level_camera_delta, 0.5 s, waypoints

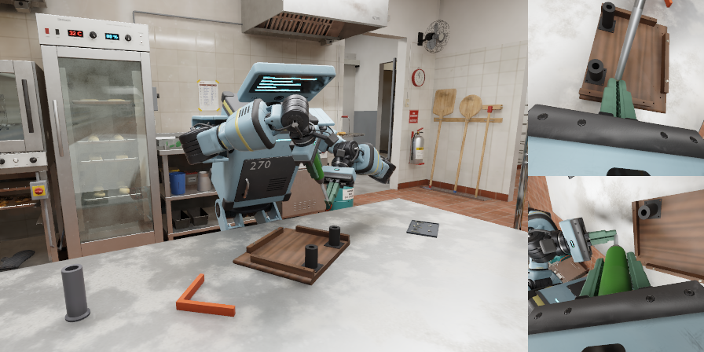R 149 162 949, 35 77 54, -34 64 -69, 34. L 209 280 1043, -39 69 -61, -84 -1 54, 3. Base. Camera 421, 0 19 98, 100 1 0

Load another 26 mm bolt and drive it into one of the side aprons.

R501502502501500500490 L496490496499500501503 B500500500
